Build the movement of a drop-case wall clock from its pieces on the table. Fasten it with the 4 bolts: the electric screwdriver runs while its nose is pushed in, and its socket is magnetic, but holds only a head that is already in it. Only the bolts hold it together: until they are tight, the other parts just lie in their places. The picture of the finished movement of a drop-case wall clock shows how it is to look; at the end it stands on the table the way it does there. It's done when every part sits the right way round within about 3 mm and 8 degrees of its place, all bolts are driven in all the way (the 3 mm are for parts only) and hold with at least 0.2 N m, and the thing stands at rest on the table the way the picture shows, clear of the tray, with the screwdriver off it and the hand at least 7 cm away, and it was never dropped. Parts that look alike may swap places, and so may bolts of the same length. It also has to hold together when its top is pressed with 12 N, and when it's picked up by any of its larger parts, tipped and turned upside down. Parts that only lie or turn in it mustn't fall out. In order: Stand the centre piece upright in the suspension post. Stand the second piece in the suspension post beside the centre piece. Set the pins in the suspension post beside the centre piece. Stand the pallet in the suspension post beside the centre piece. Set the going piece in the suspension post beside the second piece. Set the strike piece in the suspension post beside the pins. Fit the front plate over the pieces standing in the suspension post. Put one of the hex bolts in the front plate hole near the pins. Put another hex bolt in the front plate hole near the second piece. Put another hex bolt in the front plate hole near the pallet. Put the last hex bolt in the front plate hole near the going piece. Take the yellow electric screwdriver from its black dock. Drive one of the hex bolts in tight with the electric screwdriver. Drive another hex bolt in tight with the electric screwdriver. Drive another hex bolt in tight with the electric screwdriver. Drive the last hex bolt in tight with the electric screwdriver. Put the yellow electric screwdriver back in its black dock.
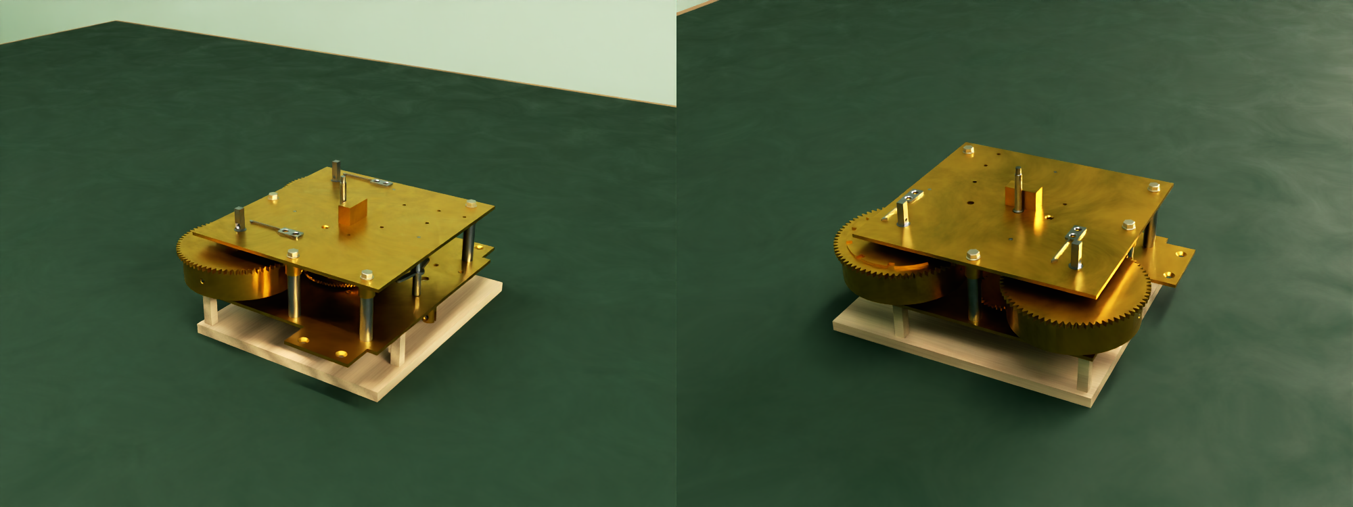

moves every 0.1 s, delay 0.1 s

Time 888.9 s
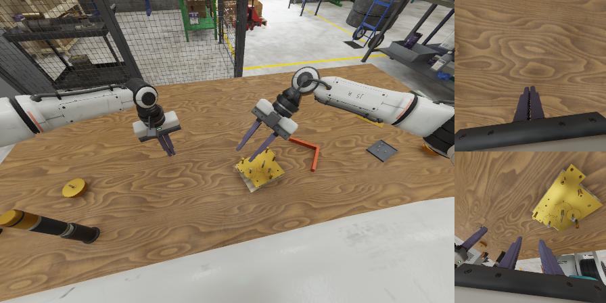C554 R511605327439572467573535441044e609556296 L448625337501600498405500470003e403538282 E488554

R491487503501488529500 L529486489500534499500
R490486504502489529500 L529485490500533500500
R489492502502491526500 L528488488499533500500
R489494501502494521500 L528487489500533500500
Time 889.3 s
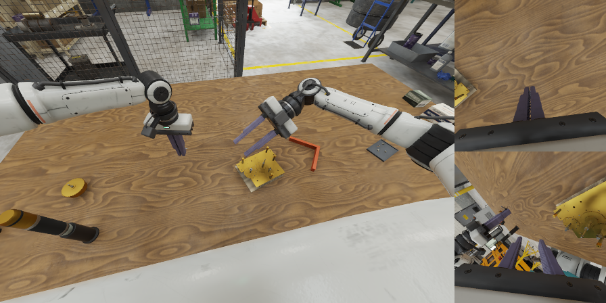C554 R508599329421542456560566454044e604565296 L460618332500600498402500521003e407534284 E488554

R489496499502496515500 L528486488500533500500
R490498498501498510500 L529487487500534500500
R492500498500499506500 L529487488500534500500e514493506
R494501498e497503501 L529487489500533499500
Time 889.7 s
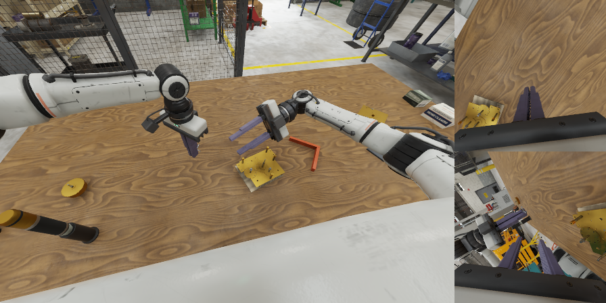C554 R504597328416525452547578458044e599569296 L472613327499600498425500566003e413532287 E488554

L529488489500532499500e516494506
Re501503500 L527490489500530500500
R500499501501500500500 L523489491501526500500e515493504
L517493492500521500500
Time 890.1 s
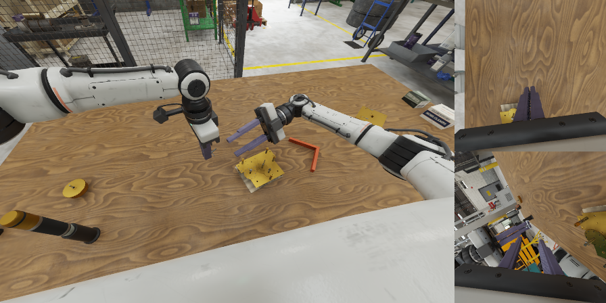C554 R503598328416524452547578459044e599571296 L483607323499600499464500593003e419530289 E488554

L512493496500514500500
L508496498500508500500
L505498499500504500500
hold
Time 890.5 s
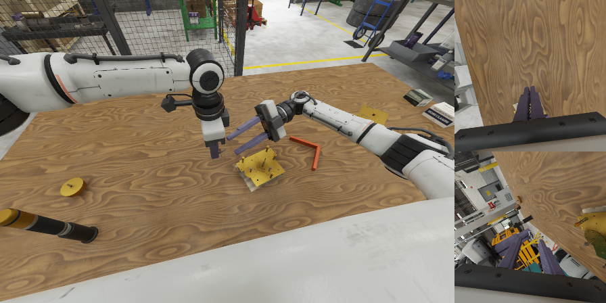C554 R503596328416525452547578459044e599569296 L488604322498600500482500598003e422527290 E488554

hold
hold
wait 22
R499500499
R498500498500500499500
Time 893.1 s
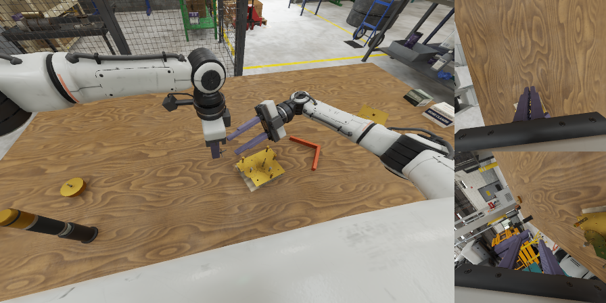C554 R503596328416525452547578459044e599569296 L489604322498600500483500598003e422528290 E488554

R495500497501499498473
R492500496502499497500
R489502495
R490503494
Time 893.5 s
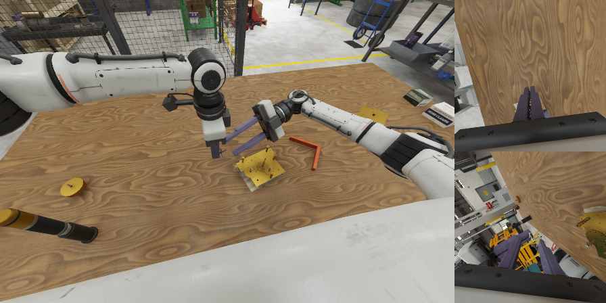C554 R500596326417528451549577461044e599569297 L489604322498600500483500598003e422528290 E488554

R492503495500500499500
R494502497
R497501498
hold
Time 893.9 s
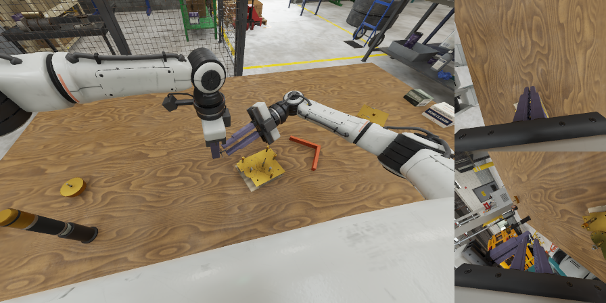C554 R497597324418529451550577461017e598569297 L489604322498600500483500598003e422528290 E488554

R500500500
R500500500500500500483
hold
R500500500
hold
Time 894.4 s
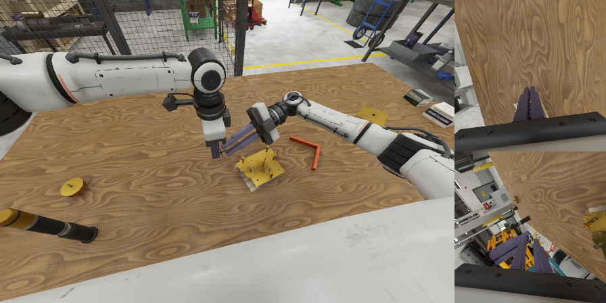C554 R497597324418529451550577461017e598569297 L489604322498600500483500598003e422528290 E488554

hold
hold
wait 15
L500500500500501500500
hold
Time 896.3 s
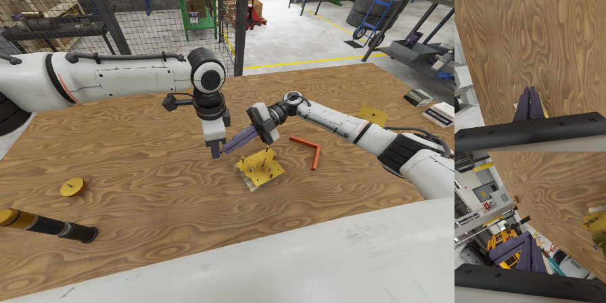C554 R496597324418529451550577461002e598569297 L489603322499600500483500599003e422528290 E488554

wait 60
L500500500500500500514
hold
hold
hold
hold
hold
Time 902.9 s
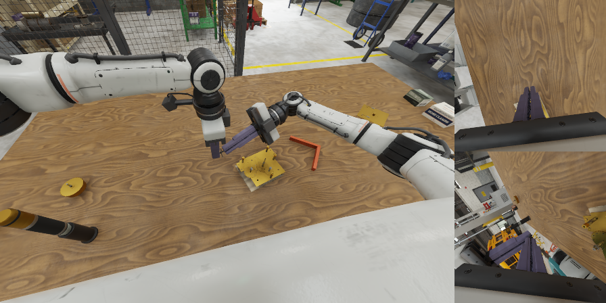C554 R497597324418529451550577461002e598569297 L489603322499600500483500599005e422528290 E488554

hold
hold
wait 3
L500498500
L500494500
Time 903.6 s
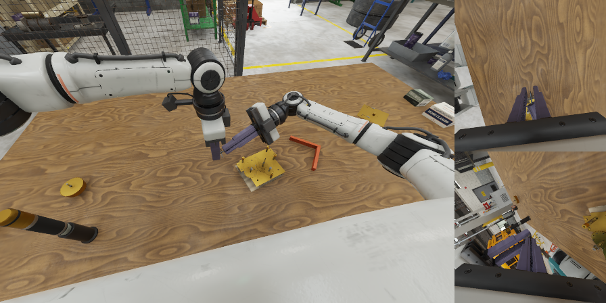C554 R496597324418529451550577461002e598569297 L489603322499600500483500599017e422527290 E488554

L500489500
L500484501500499500500
R501500501499501498500 L498482503500497500500
R503500501498502496500 L496483506500494500540
